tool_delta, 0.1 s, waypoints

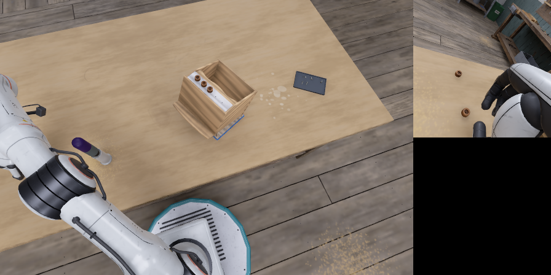R -587 755 184, -1 100 -4, -24 -4 -97, 13, tips 24 42 155, 25 91 157, 9 61 105, -14 57 94, -30 55 84. Base. Camera 838, 2 94 35, 100 -3 0

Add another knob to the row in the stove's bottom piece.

R490541548500500496501t500500500i500500500m500500499r500500500l500500500 B500501500
